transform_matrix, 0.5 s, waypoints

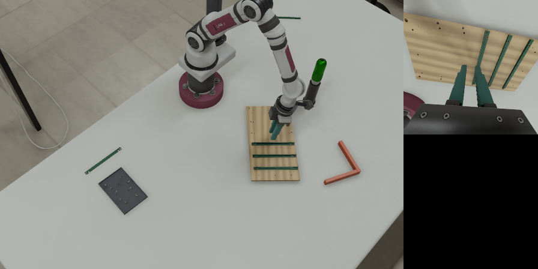R 338 16 52, -7 -10 -99, 77 -64 1, 18. Camera 769 -769 1345, -39 39 -83, 71 71 0
matrix: 0.634 0.769 -0.074 0.338 0.763 -0.639 -0.104 0.016 -0.127 0.010 -0.992 0.052; gripper: 0.018

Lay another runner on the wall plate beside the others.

matrix: 0.217 0.975 0.052 0.275 0.975 -0.214 -0.053 0.107 -0.040 0.062 -0.997 0.062; gripper: 0.024
